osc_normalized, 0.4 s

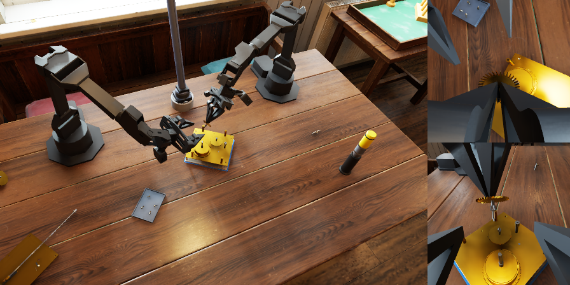R 303 -65 176, -20 87 -44, 98 22 0, 60. L 283 -7 186, 27 -52 -81, -91 15 -39, 2. Camera 937 -359 1001, -54 31 -78, 42 91 7

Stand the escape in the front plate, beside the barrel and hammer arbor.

[0.000, 0.000, 0.000, 0.000, 0.000, 0.000, -0.83, 0.018, 0.000, -0.010, 0.043, -0.163, -0.149, 1.00]
